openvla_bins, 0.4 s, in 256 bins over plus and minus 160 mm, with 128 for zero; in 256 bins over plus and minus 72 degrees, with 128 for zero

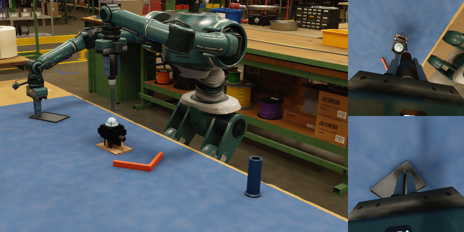R -598 -11 2017, -2 95 30, -64 -24 73, 6. L -224 -157 1655, -2 95 30, 66 -22 72, 34. Base. Camera 1377, 2 -95 -30

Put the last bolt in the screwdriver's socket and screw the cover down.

140 128 129 127 162 139 1 128 128 128 128 128 128 0 128 128 128
